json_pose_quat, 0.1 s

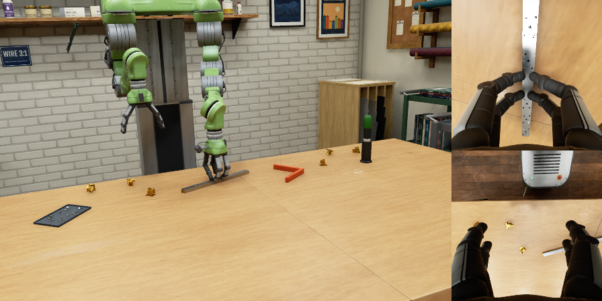R 340 -186 967, 0 0 -100, 0 100 0, 126, tips 18 -74 147, 18 74 147, -18 74 147, -18 -74 147. L 527 42 783, 0 0 -100, -95 -32 0, 5, tips 18 11 144, 18 -10 144, -18 -10 144, -18 9 142. Base. Camera 1856 -416 1242, -91 34 -25, 36 93 -5
{"right": {"position": [0.340, -0.186, 0.967], "rotation": [0.001, 0.001, 1.000, 0.001], "gripper": 0.126, "thumb": [0.018, -0.074, 0.147], "index": [0.018, 0.074, 0.147], "middle": [-0.018, 0.074, 0.147], "ring": [-0.018, -0.074, 0.147]}, "left": {"position": [0.527, 0.042, 0.783], "rotation": [0.001, -0.812, 0.583, -0.002], "gripper": 0.005, "thumb": [0.018, 0.011, 0.144], "index": [0.018, -0.010, 0.144], "middle": [-0.018, -0.010, 0.144], "ring": [-0.018, 0.009, 0.142]}, "base": [0.000, 0.000, 0.000]}

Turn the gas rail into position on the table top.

{"right": {"position": [0.341, -0.186, 0.967]}, "left": {"position": [0.524, 0.042, 0.774], "rotation": [-0.002, -0.812, 0.583, 0.000], "gripper": 0.026, "thumb": [0.018, 0.025, 0.146], "index": [0.018, -0.024, 0.146], "middle": [-0.018, -0.024, 0.146], "ring": [-0.018, 0.024, 0.146]}}
